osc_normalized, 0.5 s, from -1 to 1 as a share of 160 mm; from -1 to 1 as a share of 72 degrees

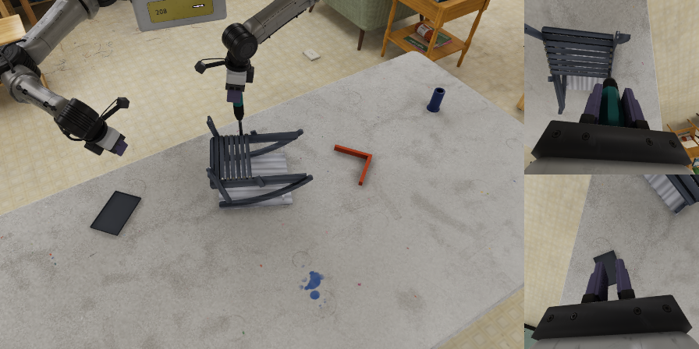R 538 -258 259, -28 28 -92, 71 70 0, 16. L 457 90 300, -5 -15 -99, -97 26 1, 30. Base. Camera 1390 -57 1064, -62 15 -77, 26 97 -2

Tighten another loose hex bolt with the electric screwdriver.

[0.000, 0.000, 0.000, 0.000, 0.000, 0.000, 0.66, -0.001, 0.001, -0.024, 0.000, 0.000, 0.000, 1.00, 0.000, 0.000, 0.000]
